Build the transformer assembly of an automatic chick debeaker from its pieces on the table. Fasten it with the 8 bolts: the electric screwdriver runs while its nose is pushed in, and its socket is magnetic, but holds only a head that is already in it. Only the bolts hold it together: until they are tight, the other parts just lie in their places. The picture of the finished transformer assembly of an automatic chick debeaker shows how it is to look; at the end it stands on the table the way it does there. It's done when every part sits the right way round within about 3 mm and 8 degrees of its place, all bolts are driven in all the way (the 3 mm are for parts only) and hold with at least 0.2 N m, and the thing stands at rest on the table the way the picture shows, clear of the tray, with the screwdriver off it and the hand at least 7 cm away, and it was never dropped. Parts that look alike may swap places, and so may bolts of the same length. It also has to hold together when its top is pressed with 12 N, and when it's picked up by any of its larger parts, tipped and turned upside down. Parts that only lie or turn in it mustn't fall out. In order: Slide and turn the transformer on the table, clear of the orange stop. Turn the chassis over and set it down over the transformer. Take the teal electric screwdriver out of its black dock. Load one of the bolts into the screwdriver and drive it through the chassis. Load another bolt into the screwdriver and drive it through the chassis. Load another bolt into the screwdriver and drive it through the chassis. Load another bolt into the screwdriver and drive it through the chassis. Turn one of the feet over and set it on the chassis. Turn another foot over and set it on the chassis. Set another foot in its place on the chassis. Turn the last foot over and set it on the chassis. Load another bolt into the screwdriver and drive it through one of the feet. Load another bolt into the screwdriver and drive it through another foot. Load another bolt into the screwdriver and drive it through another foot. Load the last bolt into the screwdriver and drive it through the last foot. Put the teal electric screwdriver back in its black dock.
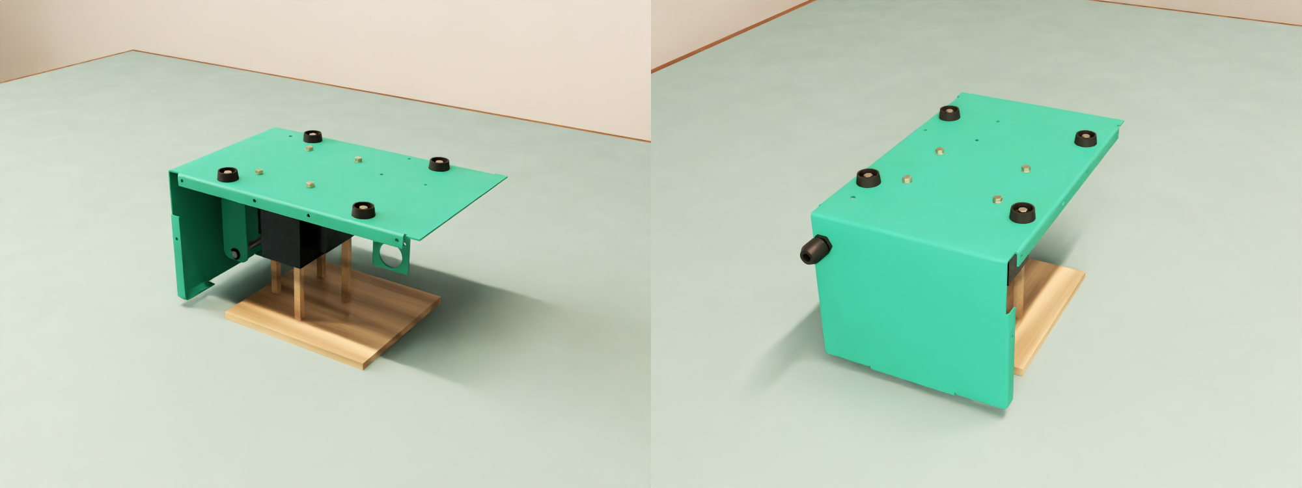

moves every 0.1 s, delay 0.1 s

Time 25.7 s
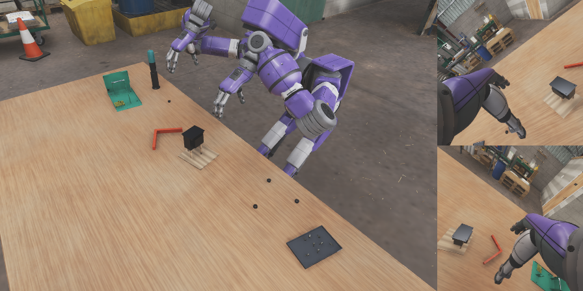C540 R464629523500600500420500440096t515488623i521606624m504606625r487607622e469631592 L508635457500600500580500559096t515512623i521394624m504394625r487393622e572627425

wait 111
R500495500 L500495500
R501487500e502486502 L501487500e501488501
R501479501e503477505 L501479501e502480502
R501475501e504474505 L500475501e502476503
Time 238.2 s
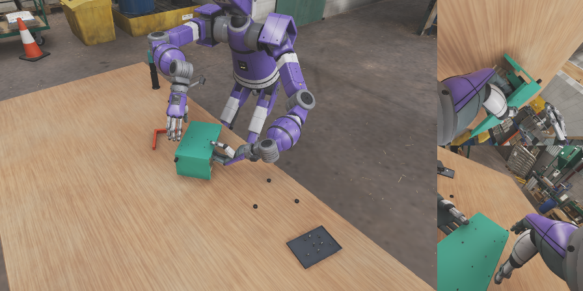C540 R463668469501600500480500402096t515488623i521606624m504606625r487607622e434621561 L492682458412468536534406499024t515473624i521434625m504434625r487433622e584661502

L502500502506491497500
L501500502506492498500
L501499502504495499500
L500499501502498499500
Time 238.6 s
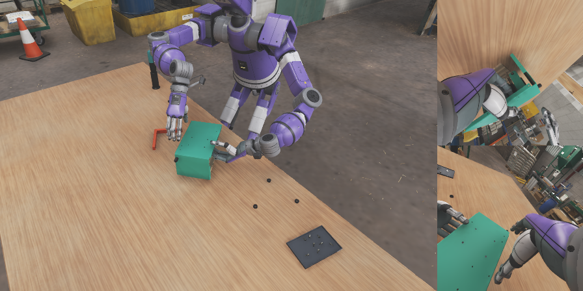C540 R463668469501600500480500402096t515488623i521606624m504606625r487607622e434621561 L492682459408469522531405494024t515473624i521434625m504434625r487433622e591660504

hold
hold
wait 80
Lt500497500i500504500m500504500r500504500
Lt500496500i500505500m500505500r500506500
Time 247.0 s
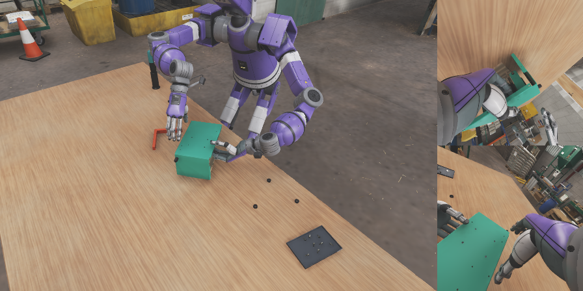C540 R463668469501600500480500402096t515488623i521606624m504606625r487607622e434621561 L492682459407469521530405493024t515473624i521434625m504434625r487433622e592660505

Lt500496500i500505500m500505500
Lt500496500i500506500m500505500r500506500
Li500505500m500505500r500506500
Lt500497500i500506500m500505500r500506500
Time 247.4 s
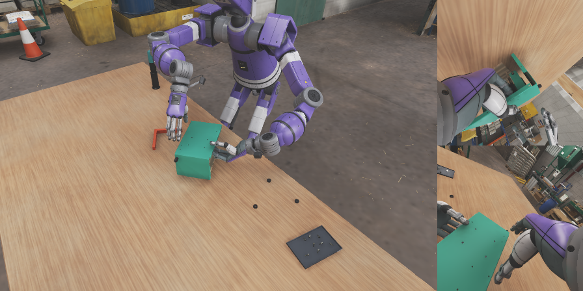C540 R463668469501600500480500402096t515488623i521606624m504606625r487607622e434621561 L492682459407469521530405493014t515468624i521440626m504439626r487439622e592660505

Lt500497501i500506500m500506500r500506500
Lt499496501i500501500m500506500r500506500
L500500500t499496500i500500499m500500499
Lt500493499r500500499
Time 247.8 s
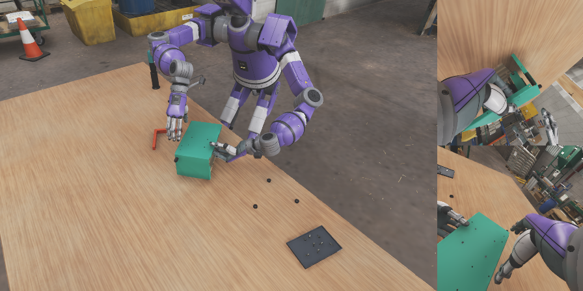C540 R463668469501600500480500402096t515488623i521606624m504606625r487607622e434621561 L492682459407469521530405493005t515465625i521445626m504445626r487446622e592660505

L500499500t500496499i500502499m500502499r501502499
Lt501495498i500505499m500505499
Lt501492497i500507498m500506499
Lt501490496i500507498r500502499
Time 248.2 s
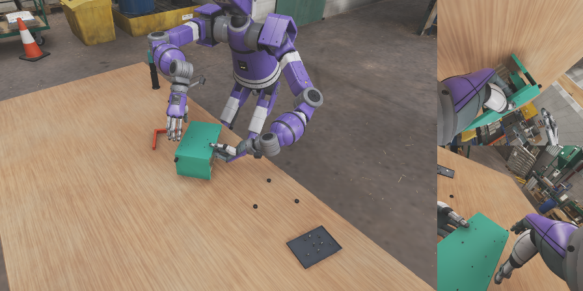C540 R463668469501600500480500402096t515488623i521606624m504606625r487607622e434621561 L492682459407469521530405493000t515460624i521445625m504445626r488447622e592660505

Lr500502499
hold
Lm500505498
hold
hold
hold
hold
hold
hold
L500499500
Li499506498
hold
hold
hold
Lt501491497
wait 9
Lm501505497
hold
hold
Lm500505498
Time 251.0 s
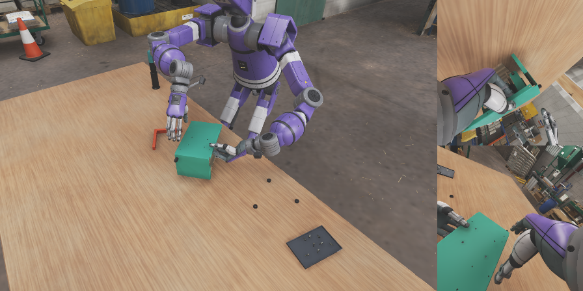C540 R463668469501600500480500402096t515488623i521606624m504606625r487607622e434621561 L492682459407469521530405493000t515460624i521447625m504447625r487448622e592660505

hold
hold
hold
hold
hold
hold
Lt500491497
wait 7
Lt501491497
L499499501
L498499502500499500500
L497499502
L497499502
hold
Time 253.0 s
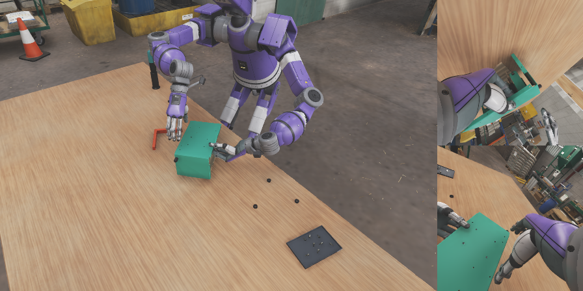C540 R463668469501600500480500402096t515488623i521606624m504606625r487607622e434621561 L492682459407469520530405494000t515460624i521447625m504447625r487448622e593660505

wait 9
Lr500501500
hold
hold
hold
Lr500502499
hold
hold
hold
hold
hold
hold
hold
hold
Lt500494498i500504498m500504498r500501500
Lt500498500i500501500m500501500
Lt500501500i500499500m500499500r500499500
Lt500501500i500498500m500498500r500498500
Lt500502500i500498500m500498500r500497500
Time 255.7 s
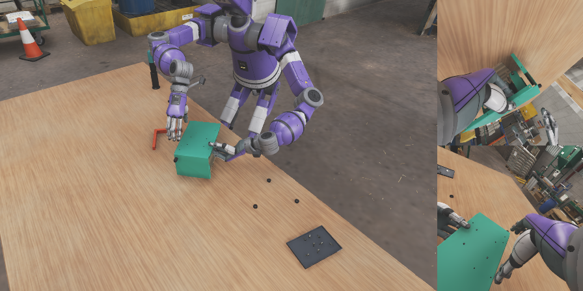C540 R463668469501600500480500402096t515488623i521606624m504606625r487607622e434621561 L491682459407469521530405494000t515461624i521446625m504446626r487448622e592660505

Lt500503500i500498500m500498500r500497500
Lt500502500i500498500m500498500
hold
hold
L500500500
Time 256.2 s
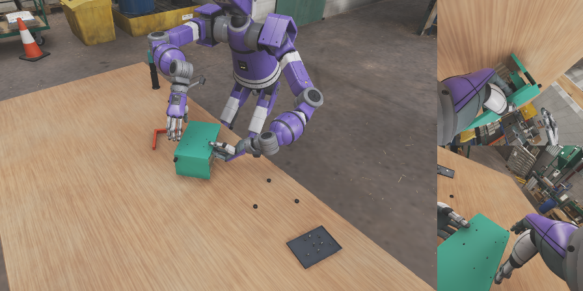C540 R463668469501600500480500402096t515488623i521606624m504606625r487607622e434621561 L491682459407469521530405494006t515463624i521442625m504442626r487445622e592660505

Lt500502500i499497500m501497500r500497500
Lt500504500i499495499m501495499r500493500
Li500496500m500495499
Lm499498500
Lt500502500
hold
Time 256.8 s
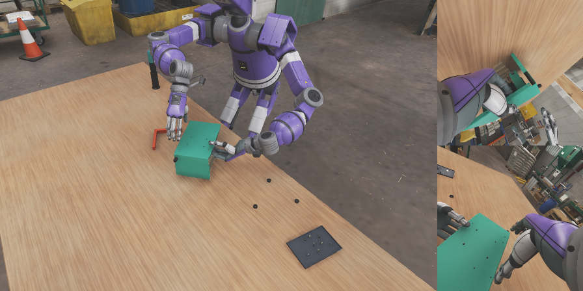C540 R463668469501600500480500402096t515488623i521606624m504606625r487607622e434621561 L491682459407469521530405494014t515467624i521438625m504438625r487438622e592660505

Lt500504500i500497500m500497500r501497499
L502500500t500506500i500495500m500495500r501494499
L503500500t500503500i500497500m500497500r500497500
L504500499t500507500i500493500m500494500r500493500
L504500499t500503500i500497500m500497500r500497500
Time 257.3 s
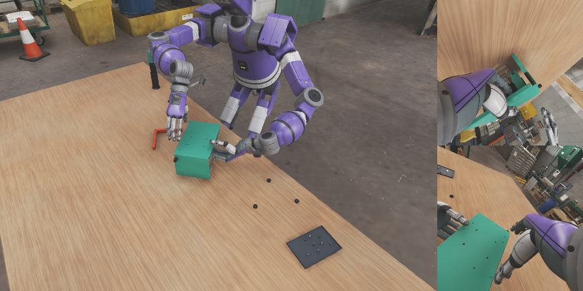C540 R463668469501600500480500402096t515488623i521606624m504606625r487607622e434621561 L492682459407469520530405494022t515472624i521435625m504434625r488434621e593660505

L505500499t500508500i500493500m500492500r500492500
L508499500t500502500i500498500m500498500r500498500
L515500505t501504500i500497500m500497500r500497500
L520501513
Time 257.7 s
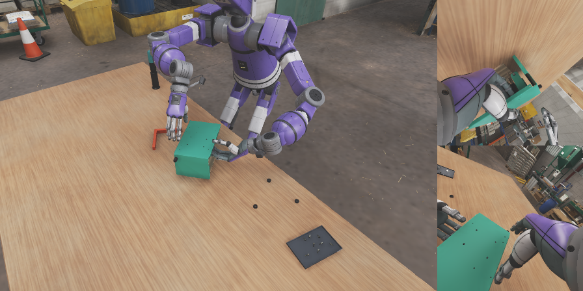C540 R463668469501600500480500402096t515488623i521606624m504606625r487607622e434621561 L494682459407469520530405494035t514478624i521428625m504428625r487427622e594660505

L516501522
L509500530t500501500
L506501534
L506501534e523491511
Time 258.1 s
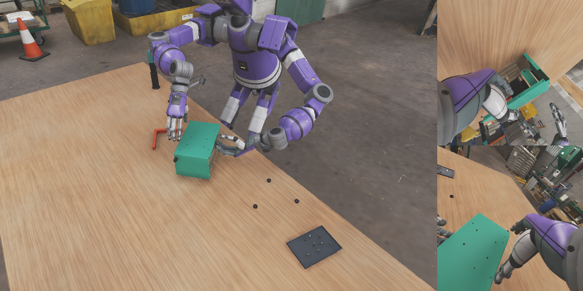C540 R463668469501600500480500402096t515488623i521606624m504606625r487607622e434621561 L501682468407469520530405494038t515480624i521427625m504427625r487426621e605658510

L506501533
L505501533t500499500i500501500m500501500r500501500
L498501528
L490501523t500497500i500503500m500504500r500503500
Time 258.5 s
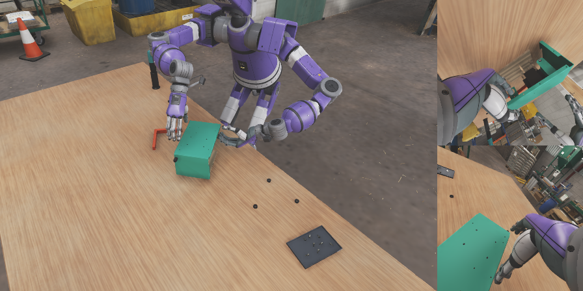C540 R463668469501600500480500402096t515488623i521606624m504606625r487607622e434621561 L504683483407469520530405494038t515480624i521427625m504427625r487426621e615654515

L485500514t500496500i500505500m500505500r500505500
L484499507t500496500
L490500502t500499500i500501500m500501500
Lt500492499i500505499m500503499
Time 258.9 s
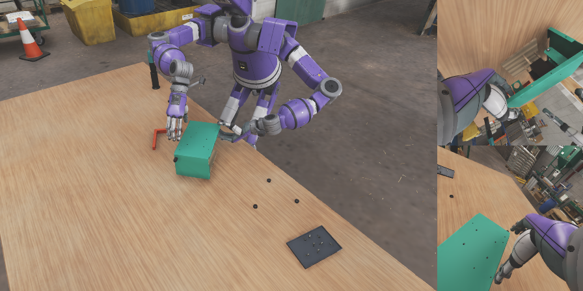C540 R463668469501600500480500402096t515488623i521606624m504606625r487607622e434621561 L498683490407469520530405494029t515476624i521432625m504432625r488431621e614655515

Lt501483495i500510497m500505498
Lt502478493i499513496m501507497
Lt499505502i500496501m500498501
hold
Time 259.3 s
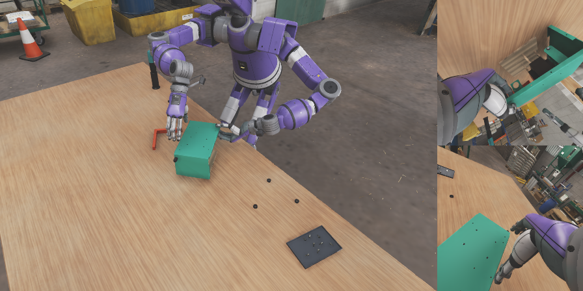C540 R463668469501600500480500402096t515488623i521606624m504606625r487607622e434621561 L497683490407469521530405494008t516462620i521441623m504437623r488432621e613655515

Lt499514504
Lt500501501i500500501m500502501r500502500
Lt500494500i500504500m500505500r500505500
Li500505500m500506500
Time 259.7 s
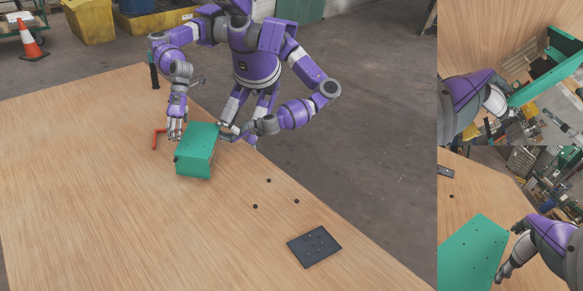C540 R463668469501600500480500402096t515488623i521606624m504606625r487607622e434621561 L497683489407469521530405494025t515473625i521433625m504433626r488432621e613655515

Lt500494500i500506500m500506500r500505500
Lt500495500i500505500m500506500r500505500
Lt500495500i500505500m500506500r500505500
Lt500495500i500506500m500506500r500505500
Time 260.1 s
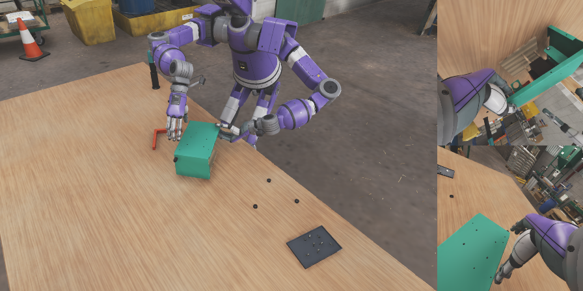C540 R463668469501600500480500402096t515488623i521606624m504606625r487607622e434621561 L497683489407469521530405494010t515465625i521440626m504441626r488438622e613655515

Lt500495500i500505500m500506500r500505500
Lt500495500i500506500m500505500r500505500
Lt500498499i500502499m500502499r500507500
Lt501494497i500503498m500502498r500507500
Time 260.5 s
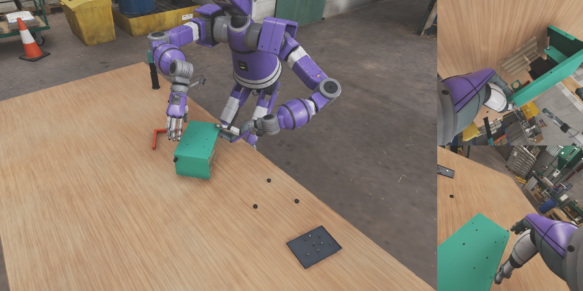C540 R463668469501600500480500402096t515488623i521606624m504606625r487607622e434621561 L497683489407469521530405494000t515461625i521446626m504446627r488445622e613655515

Lt501489495i499504497m501503497
Lt501488496i499505498r500502499
Li500504499r501503499
hold
hold
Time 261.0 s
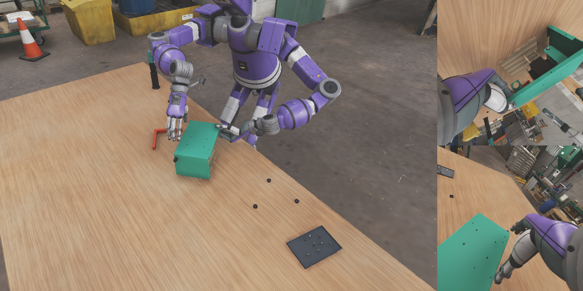C540 R463668469501600500480500402096t515488623i521606624m504606625r487607622e434621561 L497683490407469521530405494000t515460624i521447625m504447625r487449622e613655515

hold
hold
Lr500504498
hold
hold
Lt501489496
hold
hold
Li499503499m500502500
Lr501504498
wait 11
Lt500489496
Lr501505498
hold
hold
hold
Li500502499
hold
hold
hold
Lr502505497
hold
hold
Lr500504498
hold
hold
hold
Lr501505498
hold
L500500501
